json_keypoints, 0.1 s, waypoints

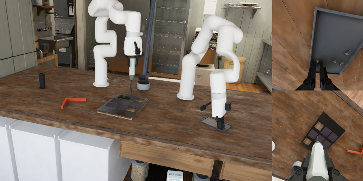R 391 13 291, 0 1 -100, 54 -84 -1, 34. L 463 545 31, 8 23 -97, -94 35 0, 9. Camera 1652 373 604, -91 -24 -35, -27 96 5
{"right": {"points": [391.9, 11.4, 411.4, 376.9, 35.4, 291.7, 406.0, -9.8, 291.1]}, "left": {"points": [453.2, 517.9, 147.3, 449.5, 550.2, 30.9, 476.4, 540.1, 30.8]}}

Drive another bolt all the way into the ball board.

{"right": {"points": [392.4, 11.9, 412.6, 386.1, 21.4, 292.7, 396.9, 4.5, 292.5]}, "left": {"points": [452.5, 517.7, 145.4, 451.2, 549.5, 29.0, 473.4, 541.1, 28.9]}}
